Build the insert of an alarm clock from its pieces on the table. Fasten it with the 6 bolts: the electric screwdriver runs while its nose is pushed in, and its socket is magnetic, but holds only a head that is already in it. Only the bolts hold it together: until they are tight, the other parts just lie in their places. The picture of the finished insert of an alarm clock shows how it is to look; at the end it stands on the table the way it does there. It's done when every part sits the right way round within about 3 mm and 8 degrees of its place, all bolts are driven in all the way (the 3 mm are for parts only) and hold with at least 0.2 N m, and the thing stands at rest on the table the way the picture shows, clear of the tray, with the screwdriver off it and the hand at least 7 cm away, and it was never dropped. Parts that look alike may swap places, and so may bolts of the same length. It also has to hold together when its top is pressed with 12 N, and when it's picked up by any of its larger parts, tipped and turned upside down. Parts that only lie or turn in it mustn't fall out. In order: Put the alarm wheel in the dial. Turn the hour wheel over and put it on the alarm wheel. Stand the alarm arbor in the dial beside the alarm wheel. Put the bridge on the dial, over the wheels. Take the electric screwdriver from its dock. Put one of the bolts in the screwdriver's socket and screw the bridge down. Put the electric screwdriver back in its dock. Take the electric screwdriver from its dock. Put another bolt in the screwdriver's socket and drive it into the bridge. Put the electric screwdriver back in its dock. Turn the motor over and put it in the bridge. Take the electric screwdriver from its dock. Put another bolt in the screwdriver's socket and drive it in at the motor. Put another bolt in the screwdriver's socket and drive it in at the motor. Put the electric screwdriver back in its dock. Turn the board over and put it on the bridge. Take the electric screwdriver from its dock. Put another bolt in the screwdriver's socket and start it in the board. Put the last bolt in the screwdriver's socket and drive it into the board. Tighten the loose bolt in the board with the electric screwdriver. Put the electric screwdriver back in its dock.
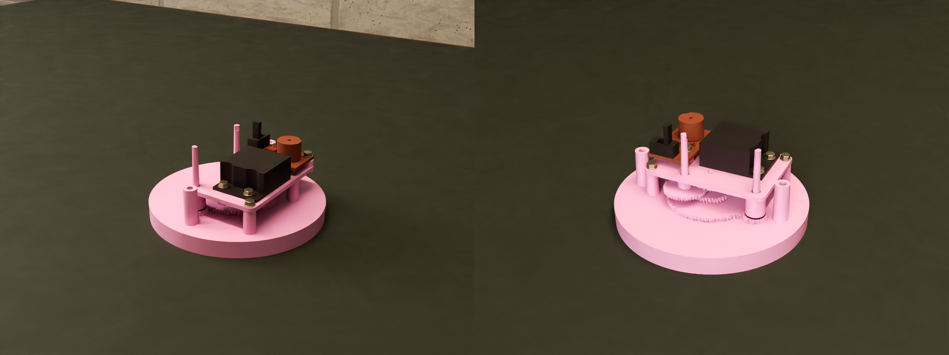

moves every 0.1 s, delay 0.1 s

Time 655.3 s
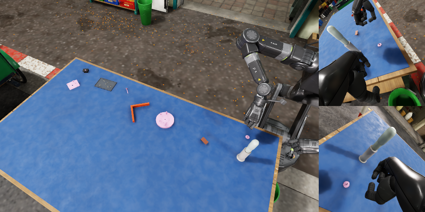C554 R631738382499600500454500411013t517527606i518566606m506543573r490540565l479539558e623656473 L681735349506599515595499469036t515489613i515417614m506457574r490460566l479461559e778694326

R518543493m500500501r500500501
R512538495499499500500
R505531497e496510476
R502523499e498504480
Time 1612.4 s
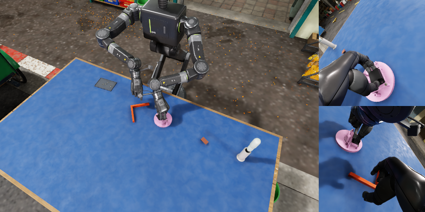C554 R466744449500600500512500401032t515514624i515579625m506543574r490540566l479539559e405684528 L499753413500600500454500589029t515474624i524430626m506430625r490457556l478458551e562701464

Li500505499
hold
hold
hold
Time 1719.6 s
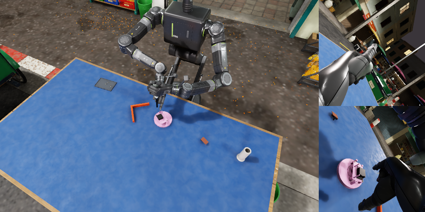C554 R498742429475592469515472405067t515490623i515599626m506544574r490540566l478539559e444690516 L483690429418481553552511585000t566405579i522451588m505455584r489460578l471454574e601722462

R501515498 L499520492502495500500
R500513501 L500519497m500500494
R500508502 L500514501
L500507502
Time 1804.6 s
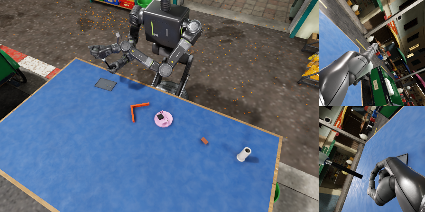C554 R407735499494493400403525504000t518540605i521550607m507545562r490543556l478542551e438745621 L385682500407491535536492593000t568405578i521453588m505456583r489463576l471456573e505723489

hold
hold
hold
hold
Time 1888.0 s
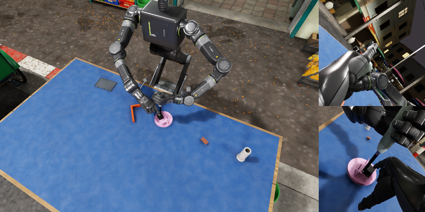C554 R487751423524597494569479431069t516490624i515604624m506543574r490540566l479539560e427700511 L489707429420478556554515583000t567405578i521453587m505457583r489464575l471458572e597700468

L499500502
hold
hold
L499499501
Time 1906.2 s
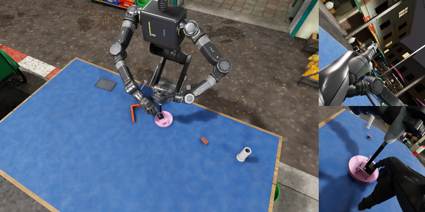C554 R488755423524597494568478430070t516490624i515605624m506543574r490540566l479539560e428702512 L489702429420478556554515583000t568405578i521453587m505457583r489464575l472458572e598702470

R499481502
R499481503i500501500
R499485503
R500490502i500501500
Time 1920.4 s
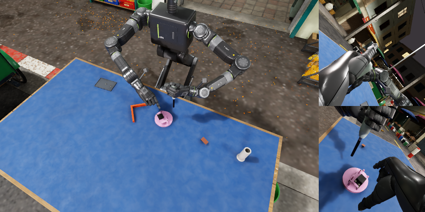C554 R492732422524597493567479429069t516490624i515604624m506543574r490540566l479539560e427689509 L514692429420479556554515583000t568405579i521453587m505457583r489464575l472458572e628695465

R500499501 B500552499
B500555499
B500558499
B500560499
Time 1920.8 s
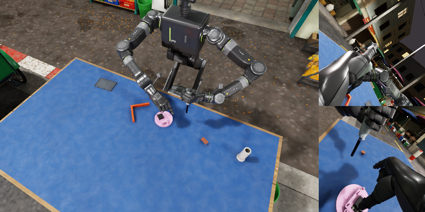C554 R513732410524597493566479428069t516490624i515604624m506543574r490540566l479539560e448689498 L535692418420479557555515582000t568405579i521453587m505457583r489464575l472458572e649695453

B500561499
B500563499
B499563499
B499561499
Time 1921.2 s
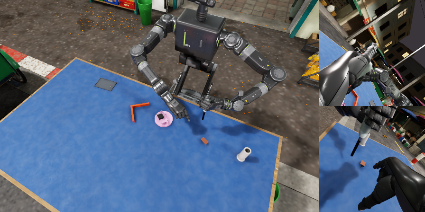C554 R537732397524597493566479428069t516490624i515604624m506543574r490540566l479539560e472689485 L559692405421479557555515582000t568405579i521453587m505457583r489464575l472458572e673695440

B500562499
B500560499
B500557499
B500553499
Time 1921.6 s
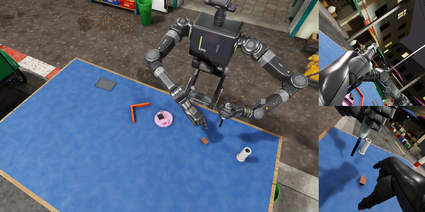C554 R560732385524597493566479428069t516490624i515604624m506543574r490540566l479539560e495689473 L582692392421479557555515582000t568405579i521453587m505457583r489464575l472458572e696696427

B500550499
B500546499
B500542499
B500537499
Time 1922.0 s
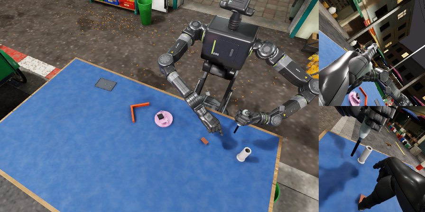C554 R578732375524597493566479428069t516490624i515604624m506543574r490540566l479539560e513689464 L599692383421479557555515582000t568405579i521453587m505457583r489464575l472458572e714696416

B500531500
B500525500
B500519500
B500513500
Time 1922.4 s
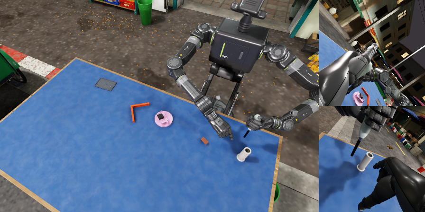C554 R588732369524597493566479428069t516490624i515604624m506543574r490540566l479539560e523689458 L609692377421479557555515582000t568405579i521453587m505457583r489464575l472458572e724696411

B500506500
hold
hold
hold
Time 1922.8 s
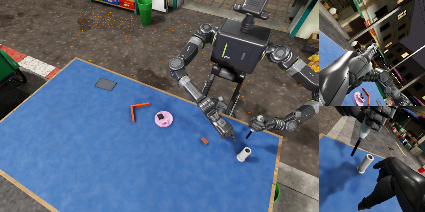C554 R589732369524597493566479428069t516490624i515604624m506543574r490540566l479539560e524689457 L610692376421479558555515582000t568405579i521453587m505457583r489464575l472458572e725696410

hold
hold
hold
hold
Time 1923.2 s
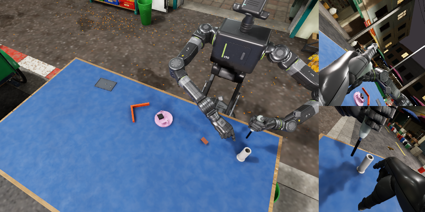C554 R589732369524597493566479428069t516490624i515604624m506543574r490540566l479539560e524689457 L611692376421479557555515582000t568405579i521453587m505457583r489464575l472458572e725695410

hold
hold
hold
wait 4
L499497500
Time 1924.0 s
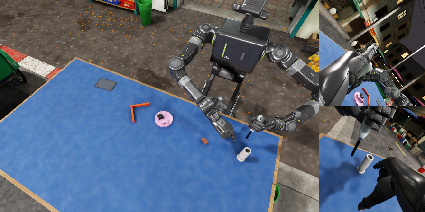C554 R589732369524597493566479428069t516490624i515604624m506543574r490540566l479539560e524689457 L611692376421479557555515582000t568405579i521453587m505457583r489464575l472458572e725695410

L499495495500499500500
L498491487499497500500
L496486478499495500500
L494480470500494501500
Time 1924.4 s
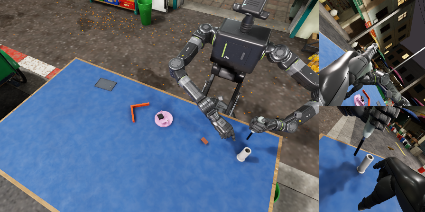C554 R589732369524597493566479428069t516490624i515604624m506543574r490540566l479539560e524689457 L610689370419479555552516584000t568405579i521453587m505457583r489464575l472458572e723696408

L494476465500493501500
L494477466500493501500
L495486474500494501500
L496497484500496501500
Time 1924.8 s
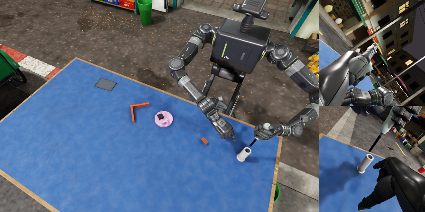C554 R589732369524597493566479428069t516490624i515604624m506543574r490540566l479539560e524689457 L607682356415476547544516588000t568405579i521453587m505457583r489464575l472458572e718696404

L498507493
L499510499
L499506502
hold
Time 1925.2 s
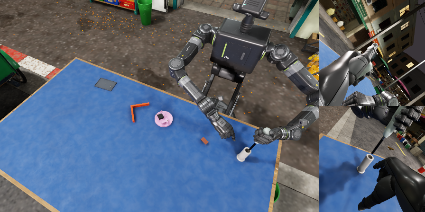C554 R589732369524597493566479428069t516490624i515604624m506543574r490540566l479539560e524689457 L607685354414476546543516589000t568405579i521453587m505457583r489464575l472458572e716698403

L499498502
hold
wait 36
L499503502
L498510503500499500500
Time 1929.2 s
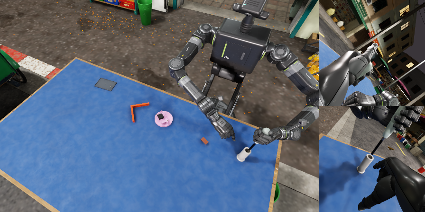C554 R589732369524597493566479428069t516490624i515604624m506543574r490540566l479539560e524689457 L606686354414476546543516589000t568405579i521453587m505457583r489464575l472458572e716698403

L497519503
L498527503
L498531502
L499531502
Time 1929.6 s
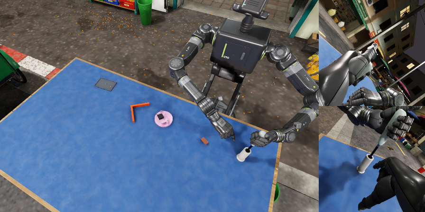C554 R589732369524597493566479428069t516490624i515604624m506543574r490540566l479539560e524689457 L606696354414475545542516589000t568405579i521453587m505457583r489464575l472458572e714704404

L500526502
L500521502
L500517501
L499517501
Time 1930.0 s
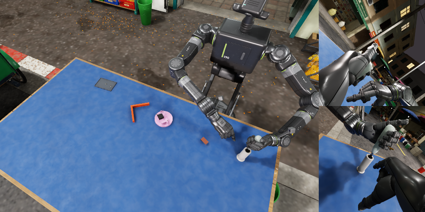C554 R589732369524597493566479428069t516490624i515604624m506543574r490540566l479539560e524689457 L606707354414475545542516589000t568405579i521453587m505457583r489464575l472458572e712708405

L499515501
L499513502
L500508502
hold
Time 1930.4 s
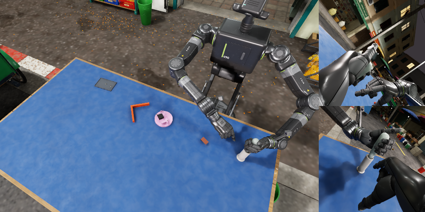C554 R589732369524597493566479428069t516490624i515604624m506543574r490540566l479539560e524689457 L606713354414475545542516589000t568405579i521453587m505457583r489464575l472458572e710711406

hold
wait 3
L500499501
L500501501
L500503502
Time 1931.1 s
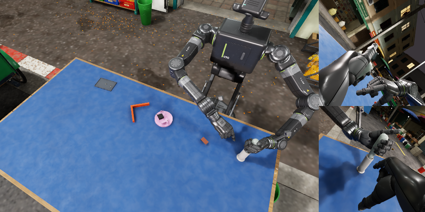C554 R589732369524597493566479428069t516490624i515604624m506543574r490540566l479539560e524689457 L606714354414475545542516589000t568405579i521453587m505457583r489464575l472458572e710711406

L499503502
L499498502
L499496502
hold
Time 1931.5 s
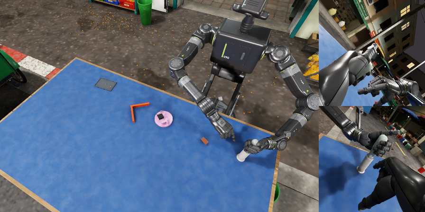C554 R589732369524597493566479428069t516490624i515604624m506543574r490540566l479539560e524689457 L606714354414475545542516589000t568405579i521453587m505457583r489464575l472458572e710711406

hold
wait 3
L500499502500500500500i500502495m500501495l500500498
Li500497501m500496503r500495504l500497504
Li501485511m500482517r499481518l499490511
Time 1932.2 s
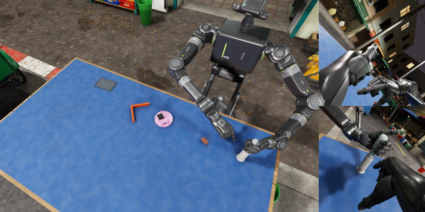C554 R589732369524597493566479428069t516490624i515604624m506543574r490540566l479539560e524689457 L606714354414475545542516589000t567405579i521451589m505455585r489462578l472456574e710711406

L499498502i503471516m500467526r498465526l497477517
Li503472513m500469521r498462524l497477514
Li500480507m500480510r499478512l498485507
Li499490502m500488503r499488505l499493502
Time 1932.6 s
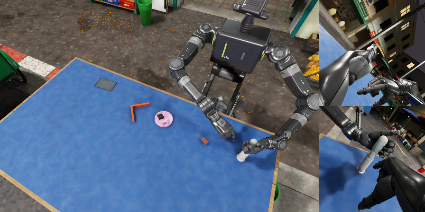C554 R589732369524597493566479428069t516490624i515604624m506543574r490540566l479539560e524689457 L606714354414475545542516589000t565404580i524422604m505423609r487425605l469434590e710711406

Li499497500r500496501
hold
hold
L499499501
L502498497
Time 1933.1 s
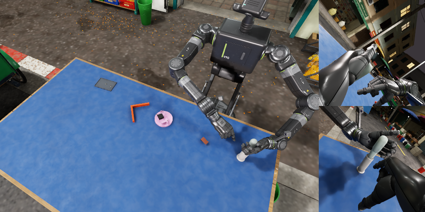C554 R589732369524597493566479428069t516490624i515604624m506543574r490540566l479539560e524689457 L606714354414475545542516589000t565404580i523419604m505416611r487421606l468431591e710711406

L506498493
L510497490
L513496489
L517493485
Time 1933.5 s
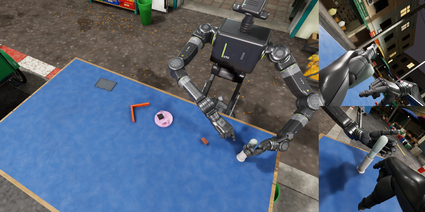C554 R589732369524597493566479428069t516490624i515604624m506543574r490540566l479539560e524689457 L609713351414475545542516589000t565404580i523419604m505416611r487421606l468431591e710710405

L522489481
L524486479
L523482479
L519475483
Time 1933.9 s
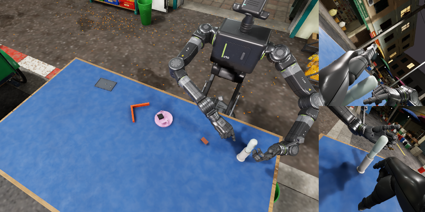C554 R589732369524597493566479428069t516490624i515604624m506543574r490540566l479539560e524689457 L618709342414475545542516589000t565404580i523419604m505416611r487421606l468431591e711705403

L515468488
L510470493
L506476497
L502486499
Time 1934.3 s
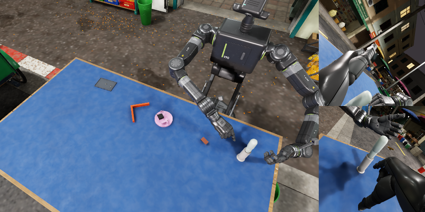C554 R589732369524597493566479428069t516490624i515604624m506543574r490540566l479539560e524689457 L624697337414475545542516589000t565404580i523419604m505416611r487421606l468431591e713700402

hold
hold
hold
hold
hold
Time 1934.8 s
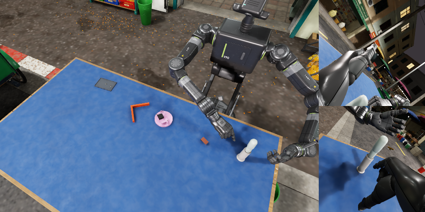C554 R589732369524597493566479428069t516490624i515604624m506543574r490540566l479539560e524689457 L624696336414475545542516589000t565404580i523419604m505416611r487421606l468431591e713699402

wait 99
L499498501
L497496499499498500500
L494493496498496500500
L491489493496493499500
L489486490495491499500e497495496
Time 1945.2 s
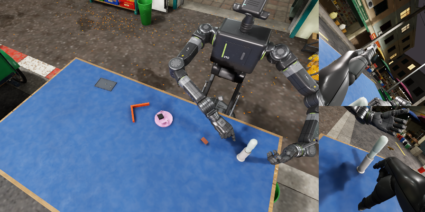C554 R589732369524597493566479428069t516490624i515604624m506543574r490540566l479539560e524689457 L623695335412476542538518591000t565404580i523419604m505416611r487421606l468431591e712699401

L487483488495489499500
L484481486494487497500e496493495
L482479484494485496500
L481479484494484494500e494492494
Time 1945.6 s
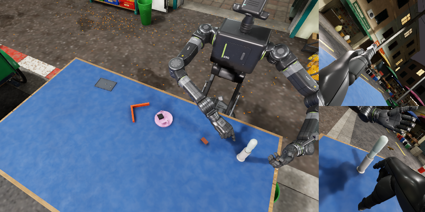C554 R589732369524597493566479428069t516490624i515604624m506543574r490540566l479539560e524689457 L617688328406482528524525594000t565404580i523419604m505416611r487421606l468431591e711697399

L480480485495484492500
L479480487495484490500e494490493
L479483490496485487500
L478486494497487484500
